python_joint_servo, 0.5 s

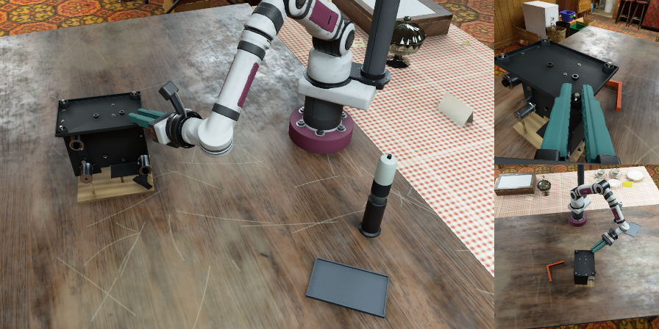R joints 9 48 90 -103 100 -73, 378 -294 212, -29 -91 -28, -95 31 -1, 12. Camera 1024 250 795, -68 -31 -66, -42 91 1
arm.servo_j([0.159, 0.840, 1.563, -1.802, 1.751, -1.267])
arm.gripper.move(0.012)

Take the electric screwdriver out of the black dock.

arm.servo_j([0.112, 0.672, 1.712, -1.703, 1.638, -1.074])
arm.gripper.move(0.052)
